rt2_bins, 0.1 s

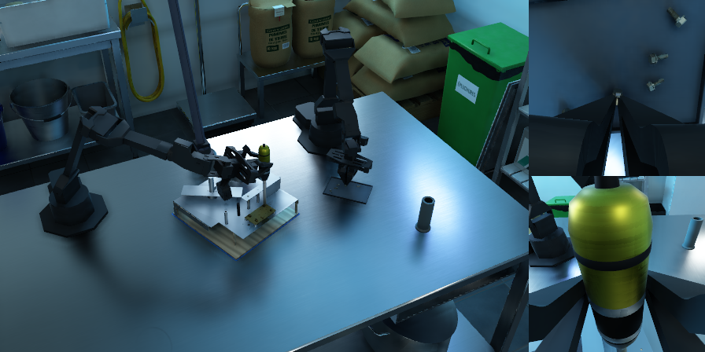R 363 80 235, -9 94 -33, 100 10 1, 34. L 323 398 15, 0 1 -100, -82 -57 0, 2. Camera 1635 -504 1308, -71 32 -63, 42 91 -1

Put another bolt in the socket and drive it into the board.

0 128 128 128 128 128 128 142 128 128 128 128 128 128 255
